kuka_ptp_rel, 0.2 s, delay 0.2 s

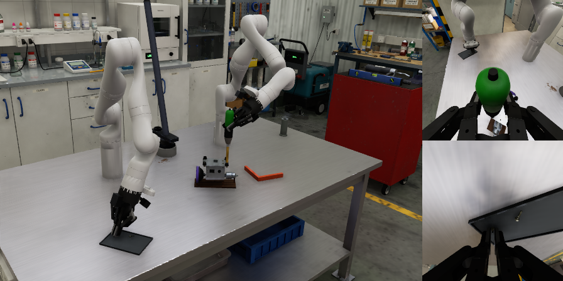R joints -13 44 -4 109 56 34 55, 497 -532 31, 3 -42 -91, 100 7 0, 6. L joints 11 30 3 97 -60 75 -55, 451 5 287, -21 -80 -56, -97 25 0, 34. Camera 1560 -1043 804, -71 61 -36, 64 77 4

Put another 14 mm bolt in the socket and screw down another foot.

R: PTP_REL {A1 0.07, A2 0.07, A3 0.01, A4 -0.09, A5 -0.01, A6 0.04, A7 -0.05}
R: GRIP(21.0)
L: PTP_REL {A1 0.04, A2 0.44, A3 0.00, A4 -0.63, A5 0.01, A6 0.07, A7 -0.20}
L: GRIP(0.4)
